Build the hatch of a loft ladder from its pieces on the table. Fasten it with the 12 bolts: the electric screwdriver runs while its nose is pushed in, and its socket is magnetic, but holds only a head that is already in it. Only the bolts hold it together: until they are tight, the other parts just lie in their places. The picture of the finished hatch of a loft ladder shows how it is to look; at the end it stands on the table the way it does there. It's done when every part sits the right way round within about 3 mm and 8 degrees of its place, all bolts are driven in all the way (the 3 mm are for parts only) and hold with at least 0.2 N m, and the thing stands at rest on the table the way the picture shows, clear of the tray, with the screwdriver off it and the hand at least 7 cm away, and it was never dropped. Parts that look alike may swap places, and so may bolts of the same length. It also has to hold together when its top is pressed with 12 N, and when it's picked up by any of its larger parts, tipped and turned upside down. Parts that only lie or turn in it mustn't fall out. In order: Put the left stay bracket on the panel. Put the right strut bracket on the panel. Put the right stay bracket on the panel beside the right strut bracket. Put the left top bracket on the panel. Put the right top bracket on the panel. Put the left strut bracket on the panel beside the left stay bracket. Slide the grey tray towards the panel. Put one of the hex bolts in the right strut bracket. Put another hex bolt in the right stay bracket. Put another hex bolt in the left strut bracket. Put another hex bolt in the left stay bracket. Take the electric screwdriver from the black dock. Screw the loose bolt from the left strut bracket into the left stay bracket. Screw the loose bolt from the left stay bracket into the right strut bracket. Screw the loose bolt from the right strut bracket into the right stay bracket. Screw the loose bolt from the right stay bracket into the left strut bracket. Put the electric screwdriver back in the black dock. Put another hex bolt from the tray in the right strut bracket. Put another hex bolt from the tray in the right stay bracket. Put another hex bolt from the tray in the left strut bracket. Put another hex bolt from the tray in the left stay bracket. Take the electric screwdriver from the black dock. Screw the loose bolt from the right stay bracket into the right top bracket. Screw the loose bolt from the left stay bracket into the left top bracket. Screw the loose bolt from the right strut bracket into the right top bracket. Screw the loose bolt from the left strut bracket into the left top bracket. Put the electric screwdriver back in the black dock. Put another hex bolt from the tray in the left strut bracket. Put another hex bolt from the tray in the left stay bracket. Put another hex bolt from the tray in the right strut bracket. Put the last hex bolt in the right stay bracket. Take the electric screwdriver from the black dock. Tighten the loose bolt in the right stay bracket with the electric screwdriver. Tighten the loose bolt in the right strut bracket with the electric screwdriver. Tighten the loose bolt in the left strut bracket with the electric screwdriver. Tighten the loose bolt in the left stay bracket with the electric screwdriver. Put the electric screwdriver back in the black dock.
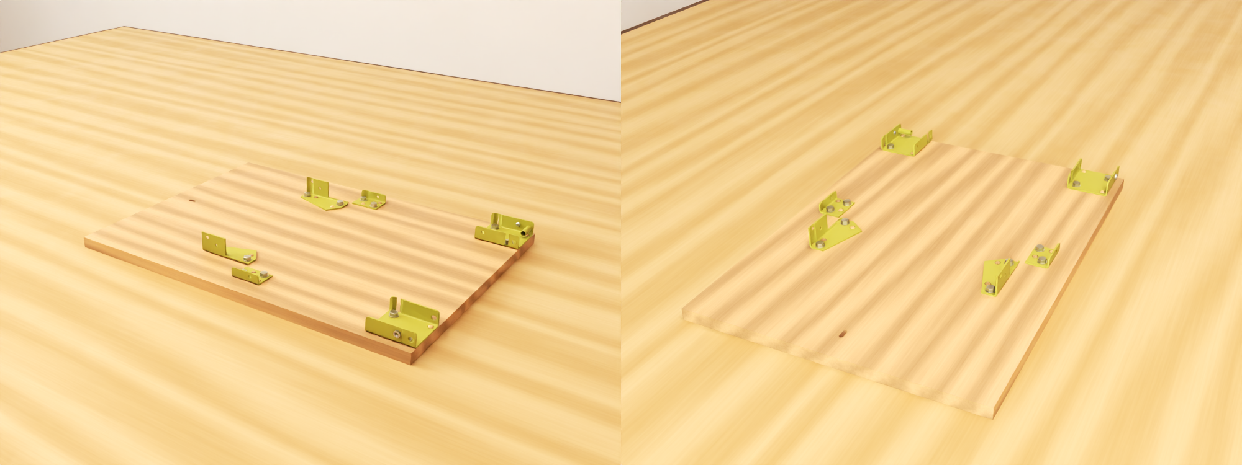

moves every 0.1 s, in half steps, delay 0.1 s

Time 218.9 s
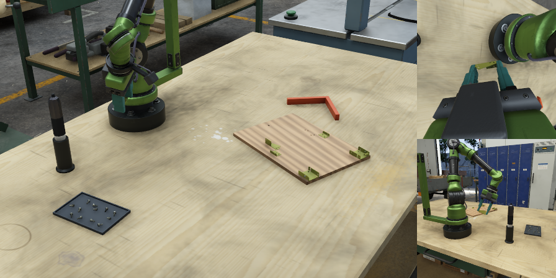C529 R439655584491591541525462589045e466558620

R517510508506468497500
R517508508507468496500
R517508508510468495500e479494496
R517508508513468495500
